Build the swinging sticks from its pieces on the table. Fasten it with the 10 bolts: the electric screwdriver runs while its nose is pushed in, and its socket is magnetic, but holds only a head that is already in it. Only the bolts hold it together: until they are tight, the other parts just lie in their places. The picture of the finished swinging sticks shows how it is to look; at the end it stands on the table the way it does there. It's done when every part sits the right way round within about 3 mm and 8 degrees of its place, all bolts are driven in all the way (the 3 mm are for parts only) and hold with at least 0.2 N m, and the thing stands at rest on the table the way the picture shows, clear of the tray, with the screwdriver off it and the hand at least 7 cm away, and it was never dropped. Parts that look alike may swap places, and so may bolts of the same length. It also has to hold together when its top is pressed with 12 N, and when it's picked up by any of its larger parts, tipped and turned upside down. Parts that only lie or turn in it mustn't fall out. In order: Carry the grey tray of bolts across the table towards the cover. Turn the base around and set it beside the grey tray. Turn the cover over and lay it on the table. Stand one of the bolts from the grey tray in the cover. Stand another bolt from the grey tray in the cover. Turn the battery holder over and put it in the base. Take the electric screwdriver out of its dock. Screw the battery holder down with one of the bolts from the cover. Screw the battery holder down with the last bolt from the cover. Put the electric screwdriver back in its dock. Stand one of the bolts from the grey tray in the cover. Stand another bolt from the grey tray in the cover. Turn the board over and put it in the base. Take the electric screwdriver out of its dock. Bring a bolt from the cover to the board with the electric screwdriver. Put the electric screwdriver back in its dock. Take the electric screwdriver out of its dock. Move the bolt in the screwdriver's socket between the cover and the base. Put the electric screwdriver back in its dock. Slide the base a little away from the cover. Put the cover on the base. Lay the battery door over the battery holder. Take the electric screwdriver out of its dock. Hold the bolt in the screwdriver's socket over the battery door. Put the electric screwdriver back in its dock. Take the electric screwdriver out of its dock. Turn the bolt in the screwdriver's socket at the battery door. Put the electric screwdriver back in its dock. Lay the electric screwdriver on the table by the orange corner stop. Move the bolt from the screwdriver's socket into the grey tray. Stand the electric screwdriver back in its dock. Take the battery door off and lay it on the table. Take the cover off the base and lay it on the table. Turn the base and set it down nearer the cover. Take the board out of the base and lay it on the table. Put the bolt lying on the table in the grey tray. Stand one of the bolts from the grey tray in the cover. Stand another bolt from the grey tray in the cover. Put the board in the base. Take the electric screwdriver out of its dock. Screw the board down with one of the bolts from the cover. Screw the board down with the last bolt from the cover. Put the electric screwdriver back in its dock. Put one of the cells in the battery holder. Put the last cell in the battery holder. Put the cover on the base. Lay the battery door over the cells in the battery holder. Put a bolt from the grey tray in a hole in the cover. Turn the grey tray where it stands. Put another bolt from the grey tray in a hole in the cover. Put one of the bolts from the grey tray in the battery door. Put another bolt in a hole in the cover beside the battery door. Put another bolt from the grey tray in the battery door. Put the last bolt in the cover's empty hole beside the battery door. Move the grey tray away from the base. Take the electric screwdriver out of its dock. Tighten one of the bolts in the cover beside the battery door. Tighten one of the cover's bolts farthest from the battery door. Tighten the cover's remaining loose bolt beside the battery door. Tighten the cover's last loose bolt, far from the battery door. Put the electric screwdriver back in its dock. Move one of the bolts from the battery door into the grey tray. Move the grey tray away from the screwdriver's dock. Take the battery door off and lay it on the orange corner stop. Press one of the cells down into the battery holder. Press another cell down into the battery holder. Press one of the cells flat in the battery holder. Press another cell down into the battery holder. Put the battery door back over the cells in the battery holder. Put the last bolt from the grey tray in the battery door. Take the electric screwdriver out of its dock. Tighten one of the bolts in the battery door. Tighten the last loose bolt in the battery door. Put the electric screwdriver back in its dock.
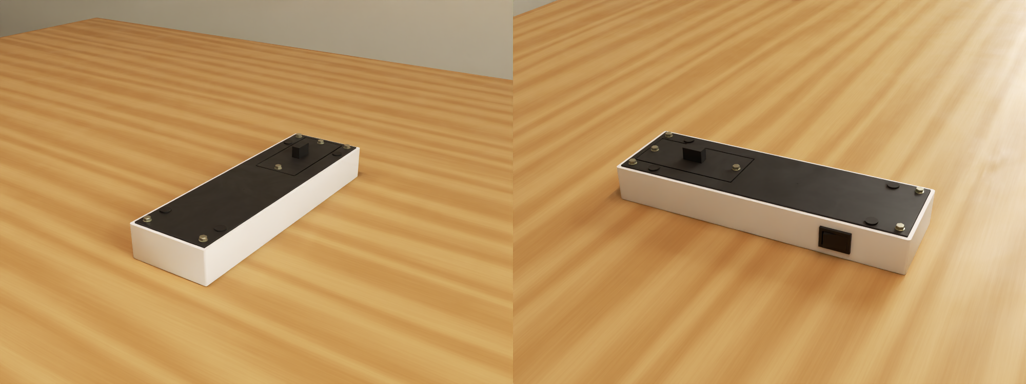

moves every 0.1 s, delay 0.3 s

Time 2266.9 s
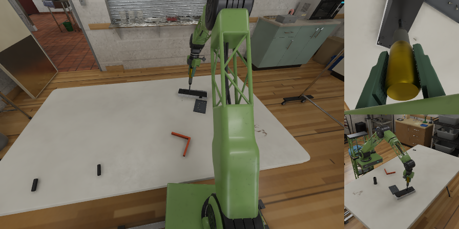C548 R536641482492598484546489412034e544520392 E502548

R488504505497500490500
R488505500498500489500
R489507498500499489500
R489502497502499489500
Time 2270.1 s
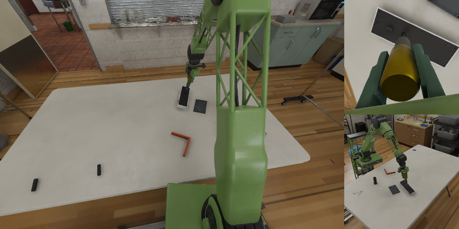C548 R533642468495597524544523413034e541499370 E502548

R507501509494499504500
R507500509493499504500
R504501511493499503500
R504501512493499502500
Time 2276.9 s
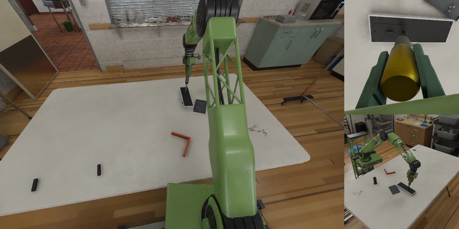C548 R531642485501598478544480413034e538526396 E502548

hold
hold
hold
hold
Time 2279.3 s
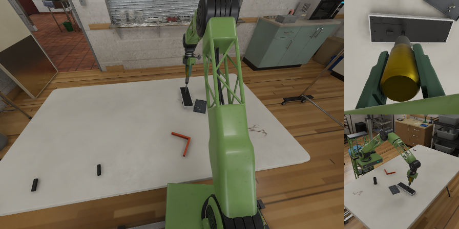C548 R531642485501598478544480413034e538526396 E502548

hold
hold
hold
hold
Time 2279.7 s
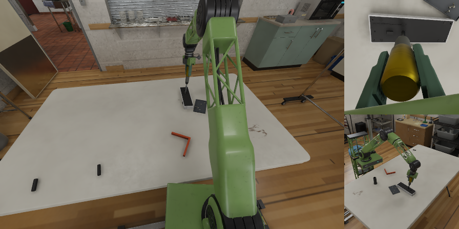C548 R531642485501598478544480413034e538526396 E502548

hold
hold
hold
hold
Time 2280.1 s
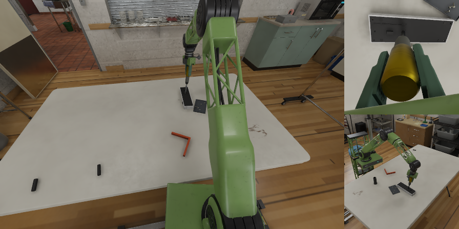C548 R531642485501598478544480413034e538526396 E502548

hold
hold
hold
hold
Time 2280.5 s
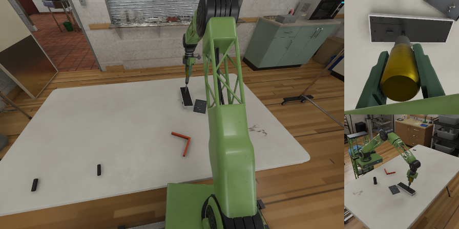C548 R531642485501598478544480413034e538526396 E502548

hold
hold
hold
hold
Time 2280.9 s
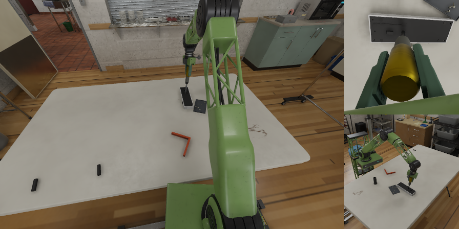C548 R531642485501598478544480413034e538526396 E502548

hold
hold
hold
hold
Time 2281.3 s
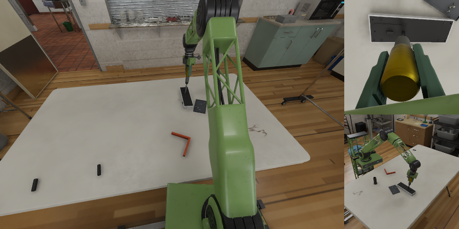C548 R531642485501598478544480413034e538526396 E502548

hold
hold
hold
hold
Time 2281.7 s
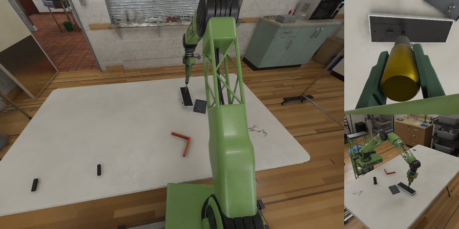C548 R531642485501598478544480413034e538526396 E502548

hold
hold
hold
hold
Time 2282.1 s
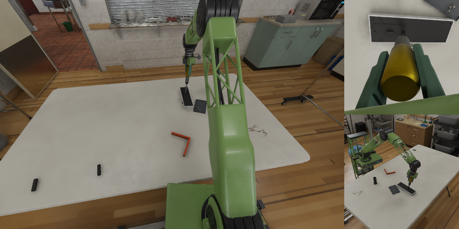C548 R531642485501598478544480413034e538526396 E502548

hold
hold
hold
hold
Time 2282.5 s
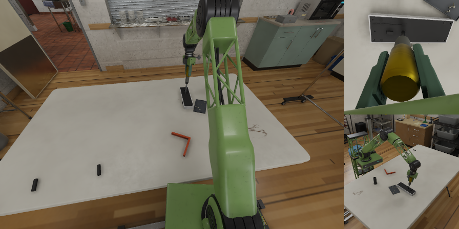C548 R531642485501598478544480413034e538526396 E502548

hold
hold
hold
hold
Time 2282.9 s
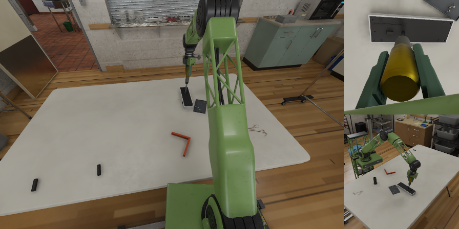C548 R531642485501598478544480413034e538526396 E502548

hold
hold
hold
hold
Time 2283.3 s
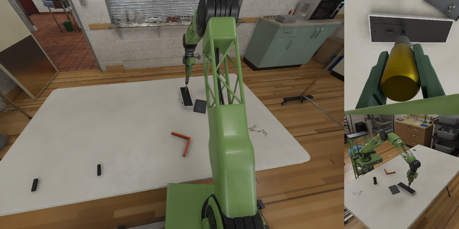C548 R531642485501598478544480413034e538526396 E502548

hold
hold
hold
hold
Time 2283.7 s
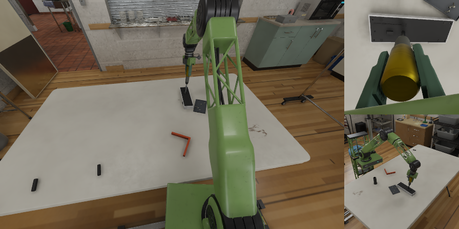C548 R531642485501598478544480413034e538526396 E502548

hold
hold
hold
hold
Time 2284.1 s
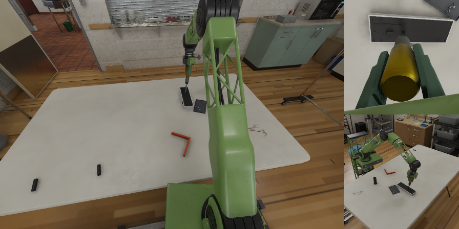C548 R531642485501598478544480413034e538526396 E502548

hold
hold
hold
hold
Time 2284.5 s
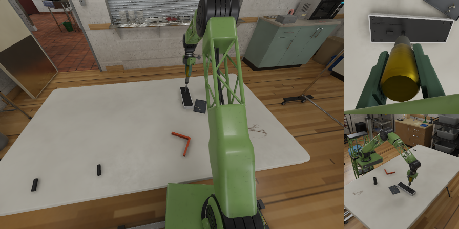C548 R531642485501598478544480413034e538526396 E502548

hold
hold
hold
hold
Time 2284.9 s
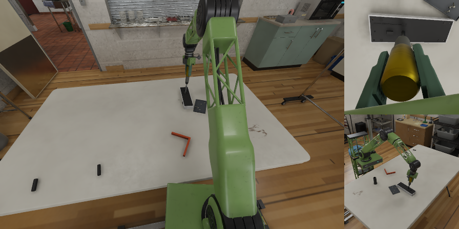C548 R531642485501598478544480413034e538526396 E502548

hold
hold
hold
hold
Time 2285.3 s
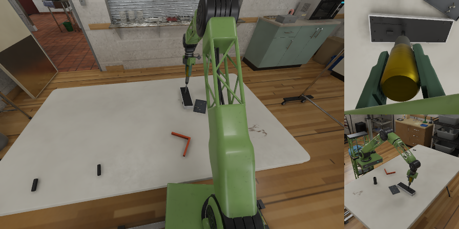C548 R531642485501598478544480413034e538526396 E502548

hold
hold
hold
hold
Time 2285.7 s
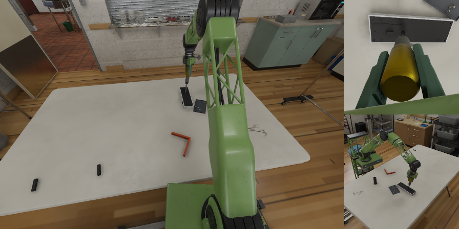C548 R531642485501598478544480413034e538526396 E502548

hold
hold
hold
hold
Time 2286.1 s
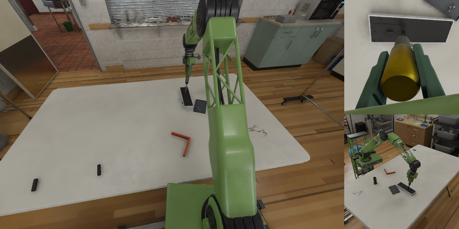C548 R531642485501598478544480413034e538526396 E502548

hold
hold
hold
hold
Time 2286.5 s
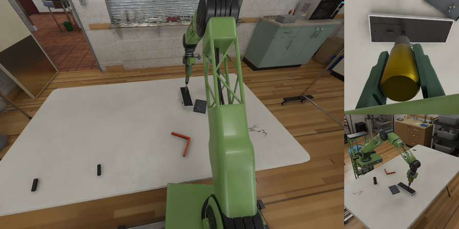C548 R531642485501598478544480413034e538526396 E502548

hold
hold
hold
hold
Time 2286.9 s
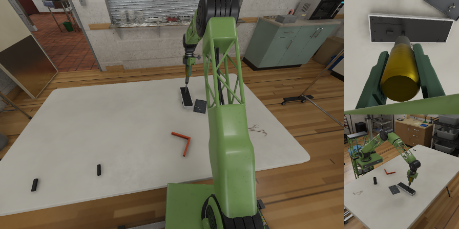C548 R531642485501598478544480413034e538526396 E502548

R500498501
R499496501
R499494502
R500492503
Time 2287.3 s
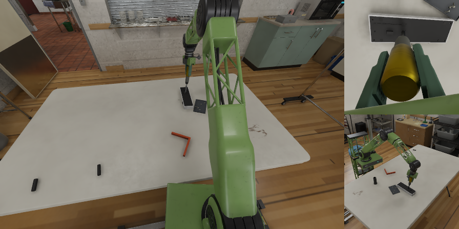C548 R531642485501598478544480413034e538526396 E502548

R501489503501500500500
R501486501
R499483496504500499500
R498482490509500498500
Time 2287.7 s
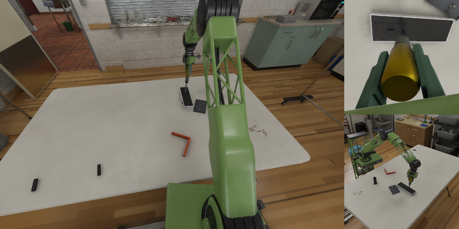C548 R531640486501598479544481412034e538525395 E502548

R497479485512499496500
R497479483512499496500
R496482485510500497500
R497486489507500498500
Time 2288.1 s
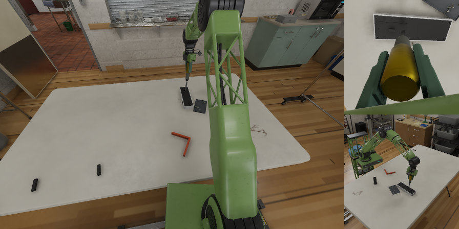C548 R531634484502599487544487411034e537518389 E502548

R498493495504500499500
R499496498
hold
hold
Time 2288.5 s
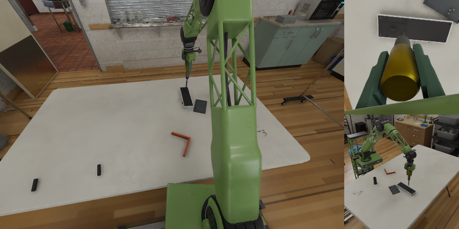C548 R529626478508600502544499410034e535506376 E502548

hold
hold
hold
hold
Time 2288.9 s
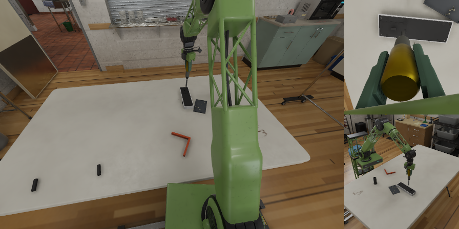C548 R529626478508600503544500410034e535505375 E502548

hold
hold
hold
hold
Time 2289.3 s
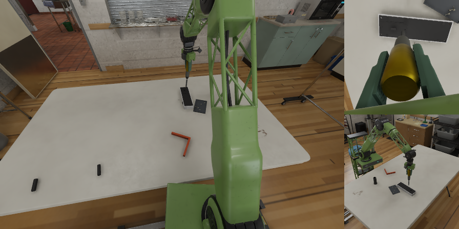C548 R529626478508600503544500410034e535505375 E502548

hold
hold
hold
hold
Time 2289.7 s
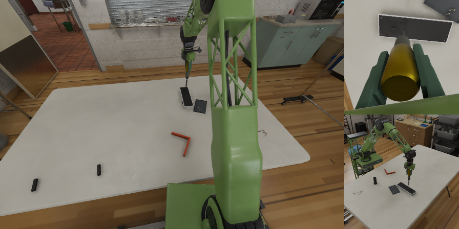C548 R529626478508600503544500410034e535505375 E502548

hold
hold
hold
hold
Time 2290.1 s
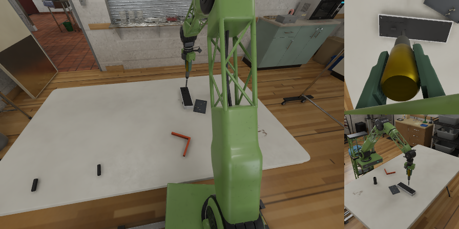C548 R529626478508600503544500410034e535505375 E502548

hold
hold
hold
hold
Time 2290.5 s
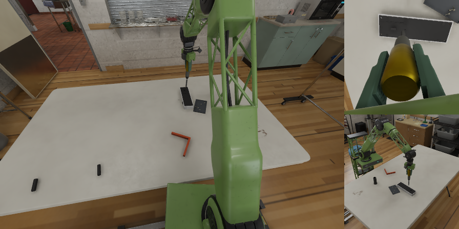C548 R529626478508600503544500410034e535505375 E502548

hold
hold
hold
hold
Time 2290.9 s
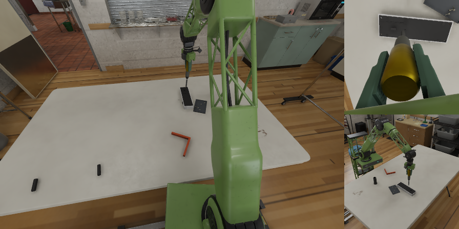C548 R529626478508600503544500410034e535505375 E502548

hold
hold
hold
hold
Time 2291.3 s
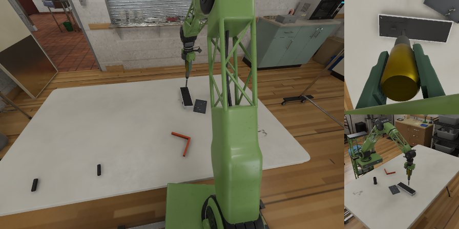C548 R529626478508600503544500410034e535505375 E502548

hold
hold
hold
hold
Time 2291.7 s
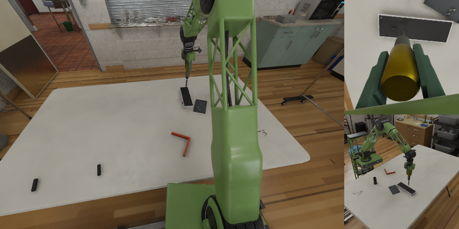C548 R529626478508600503544500410034e535505375 E502548

hold
hold
hold
hold
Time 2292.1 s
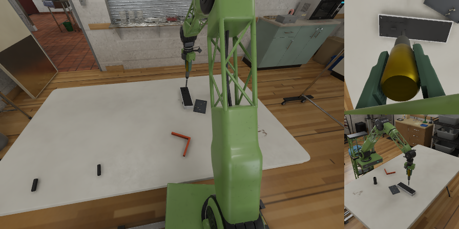C548 R529626478508600503544500410034e535505375 E502548

hold
hold
hold
hold
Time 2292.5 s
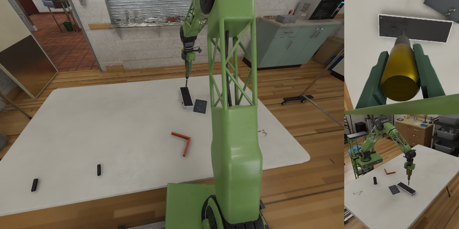C548 R529626478508600503544500410034e535505375 E502548

hold
hold
hold
hold
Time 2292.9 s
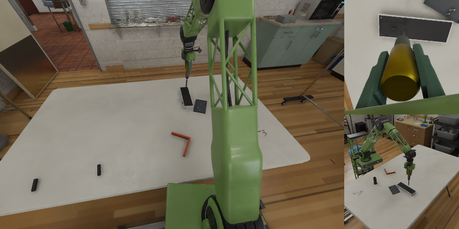C548 R529626478508600503544500410034e535505375 E502548

hold
hold
hold
hold
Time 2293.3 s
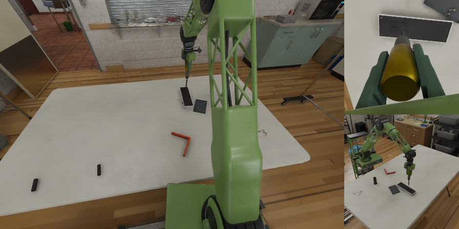C548 R529626478508600503544500410034e535505375 E502548

hold
hold
hold
hold
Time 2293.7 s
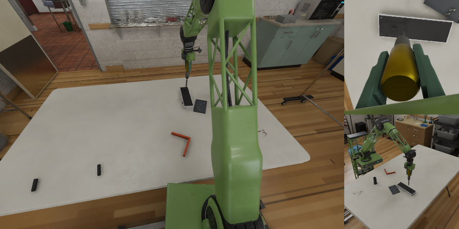C548 R529626478508600503544500410034e535505375 E502548

hold
hold
hold
hold
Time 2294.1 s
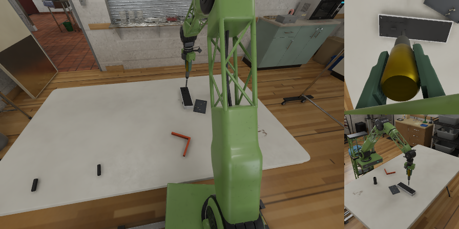C548 R529626478508600503544500410034e535505375 E502548

hold
hold
hold
hold
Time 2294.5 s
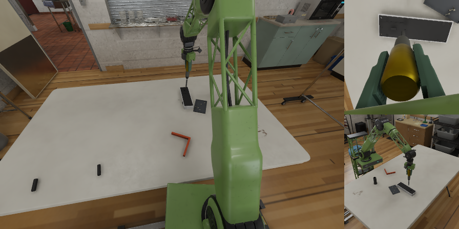C548 R529626478508600503544500410034e535505375 E502548

hold
hold
hold
hold
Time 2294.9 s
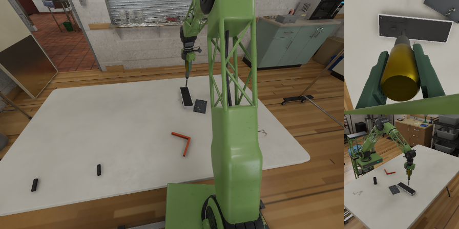C548 R529626478508600503544500410034e535505375 E502548

hold
hold
hold
hold
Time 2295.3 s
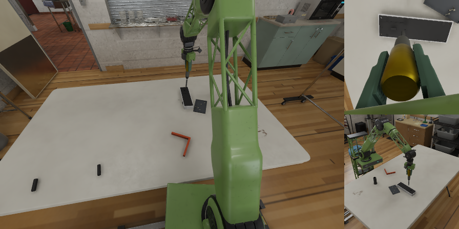C548 R529626478508600503544500410034e535505375 E502548

hold
hold
hold
hold
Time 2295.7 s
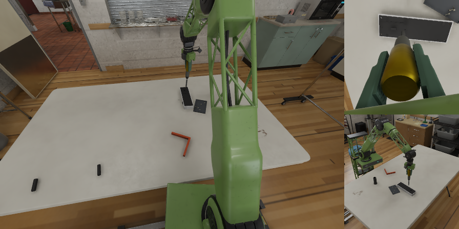C548 R529626478508600503544500410034e535505375 E502548

hold
hold
hold
hold
